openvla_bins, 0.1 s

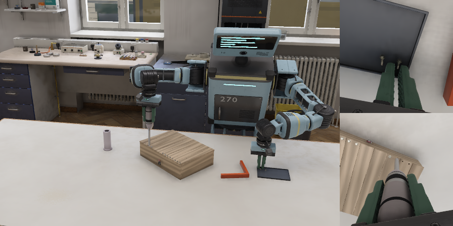R -101 30 1719, -2 94 34, -97 -10 23, 32. L 440 256 1724, 1 90 43, -98 -7 17, 7. Base. Camera 1643, 1 -93 -37

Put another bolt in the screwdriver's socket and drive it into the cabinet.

128 129 129 128 128 128 0 128 129 129 128 128 128 20 128 128 128
